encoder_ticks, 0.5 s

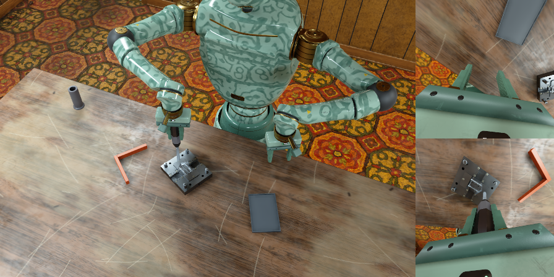R joints 114 25 -100 95 131 -101 80, 520 -91 174, 0 0 -100, 33 -94 0, 29. L joints 111 61 -105 125 119 -98 123, 427 260 122, 0 -1 -100, 51 -86 1, 56. Torso joints 236. Base. Camera 1304 407 1279, -57 -27 -77, -41 91 -2
3343,2333,910,3130,3541,894,2962,29,3312,2745,855,3469,3403,935,3451,56,236,0,0,2048

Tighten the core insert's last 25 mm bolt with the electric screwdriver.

3335,2332,908,3130,3531,899,2961,19,3313,2745,855,3469,3404,935,3451,56,235,0,0,2048
